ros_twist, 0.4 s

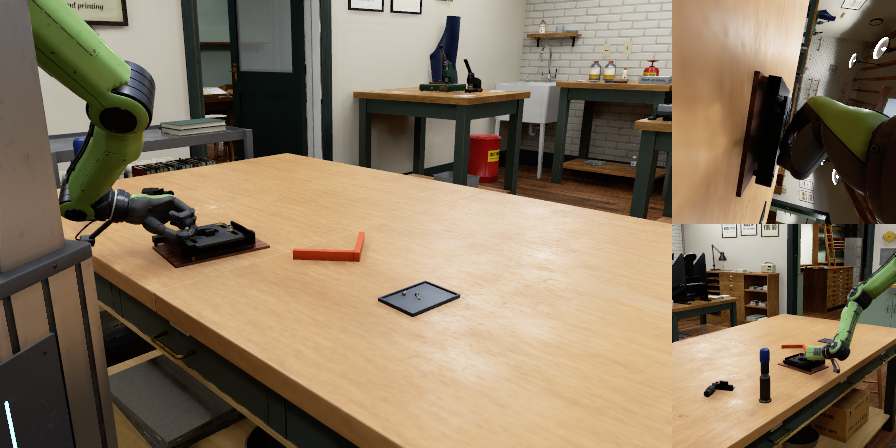R 14 -612 41, -89 -2 -46, -2 -100 9, 0, tips 17 41 105, 19 54 107, 6 44 71, -10 41 63. Base. Camera -583 324 389, 29 -91 -29, -95 -30 -1

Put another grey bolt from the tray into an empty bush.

twist: {linear: {x: -0.002, y: -0.003, z: 0.002}, angular: {x: 0.00, y: 0.00, z: 0.00}}
gripper: {position: 0.000}
thumb: {thumb_x: 0.000, thumb_y: 0.000, thumb_z: 0.000}
index: {index_x: 0.000, index_y: 0.000, index_z: 0.000}
middle: {middle_x: 0.000, middle_y: 0.000, middle_z: 0.000}
ring: {ring_x: 0.000, ring_y: 0.000, ring_z: 0.000}
cmd_vel: {linear: {x: 0.000, y: 0.000}, angular: {z: 0.000}}
